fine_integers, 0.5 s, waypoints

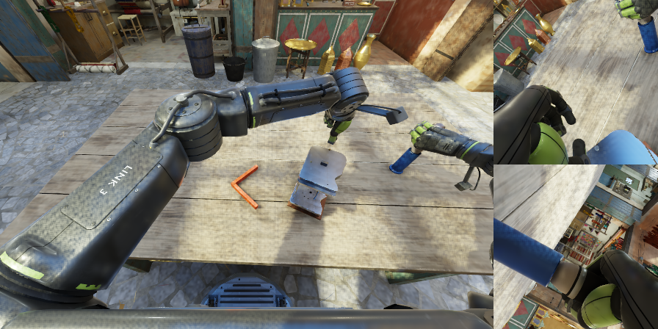R 588 -612 147, 94 -23 -25, 23 97 -4, 0, tips 16 42 123, 25 48 125, 4 44 121, -12 47 122, -28 51 109. L 507 -271 199, 4 -2 -100, -81 59 -5, 11, tips 18 -29 107, 18 -66 108, 6 -43 74, -10 -40 66, -22 -40 59. Base. Head 0 50. Camera 100 -5 558, 64 0 -77, 0 -100 0
58825,-61188,14670,1850,18223,-1998,0,1649,4167,12267,2465,4811,12482,423,4449,12146,-1224,4703,12160,-2756,5112,10889,50701,-27129,19932,-14124,27802,-615,1088,1776,-2860,10663,1773,-6589,10789,610,-4307,7389,-968,-4039,6630,-2170,-3951,5901,0,0,0,8,8719

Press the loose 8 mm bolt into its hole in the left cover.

58793,-61180,14785,1896,18227,-2002,5079,1508,385,12340,2100,8066,12595,363,8065,12527,-1275,8280,12261,-2726,8344,10917,50707,-27110,19935,-14112,27794,-661,1014,1762,-2854,10663,1773,-6572,10781,581,-4322,7322,-966,-4039,6639,-2177,-3981,5842,10,24,0,12,8719
